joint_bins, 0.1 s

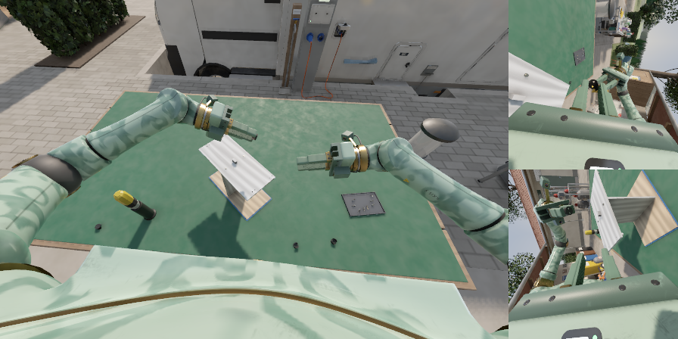R joints 34 52 -47 107 140 -60 20, 396 -100 288, -1 96 -29, 19 -28 -94, 31. L joints 54 42 -58 97 132 -61 34, 465 51 316, 1 -92 -40, -19 -39 90, 19. Torso joints 412. Base. Head 5 57. Camera 113 6 676, 54 5 -84, 9 -100 0

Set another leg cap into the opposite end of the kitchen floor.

127 137 124 136 110 127 129 71 140 126 121 122 121 114 133 0 128 128 128 128 128 128
